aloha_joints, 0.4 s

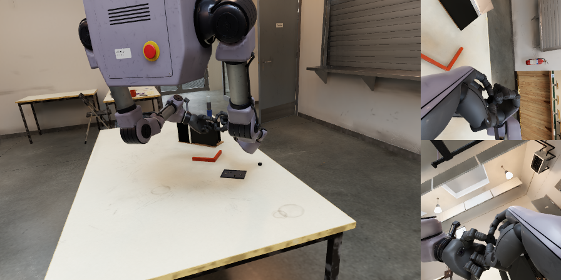R joints 18 -5 53 121 -72 -70, 505 52 244, 0 100 0, 71 0 71, 8, tips 15 29 108, 22 58 109, 5 45 62, -12 43 56, -28 40 51. L joints 4 -5 99 52 -72 64, 500 35 240, 0 -100 0, -71 -1 71, 8, tips 15 -28 108, 22 -58 109, 5 -45 65, -12 -42 57, -28 -40 52. Torso joints 590. Base. Camera -664 -458 591, 86 40 -33, 39 -92 -7
[0.074, -0.085, 1.732, 0.915, -1.262, 1.109, 0.09, 0.015, -0.028, 0.108, 0.022, -0.058, 0.109, 0.005, -0.045, 0.065, -0.012, -0.042, 0.057, -0.028, -0.040, 0.052, 0.321, -0.081, 0.922, 2.108, -1.258, -1.226, 0.08, 0.015, 0.029, 0.108, 0.022, 0.058, 0.109, 0.005, 0.045, 0.062, -0.012, 0.043, 0.056, -0.028, 0.040, 0.051, 0.590, 0.000, 0.000, 0.000]

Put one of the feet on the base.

[0.074, -0.085, 1.731, 0.915, -1.261, 1.108, 0.00, 0.016, -0.031, 0.107, 0.022, -0.053, 0.107, 0.005, -0.044, 0.065, -0.011, -0.041, 0.058, -0.027, -0.039, 0.053, 0.320, -0.082, 0.923, 2.107, -1.257, -1.226, 0.09, 0.015, 0.028, 0.108, 0.022, 0.060, 0.109, 0.005, 0.045, 0.062, -0.012, 0.043, 0.056, -0.027, 0.039, 0.051, 0.590, 0.000, 0.000, 0.000]
